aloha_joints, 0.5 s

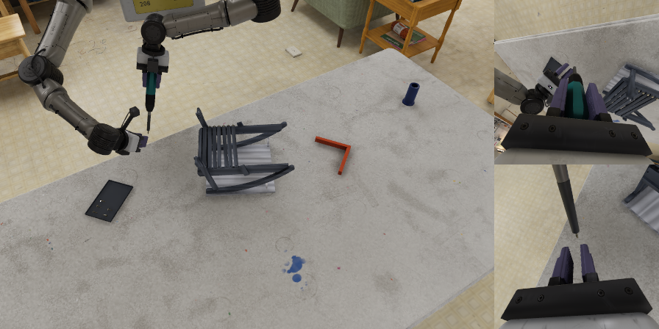R joints 59 36 -74 75 113 -89 76, 499 -173 123, -51 51 -69, 69 72 2, 16. L joints 96 11 -99 111 -100 66 -82, 415 -95 288, 15 -28 -95, 11 96 -26, 30. Torso joints 374. Base. Camera 1458 -31 1064, -62 14 -77, 25 97 -2
[1.672, 0.188, -1.733, 1.940, -1.748, 1.153, -1.427, 0.32, 1.024, 0.630, -1.299, 1.305, 1.967, -1.552, 1.321, 0.17, 0.374, 0.000, 0.000, 0.000]

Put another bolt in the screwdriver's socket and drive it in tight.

[1.698, 0.212, -1.708, 1.787, -1.669, 1.215, -1.372, 0.00, 1.095, 0.581, -1.323, 1.147, 1.804, -1.664, 0.852, 0.11, 0.374, 0.000, 0.000, 0.000]
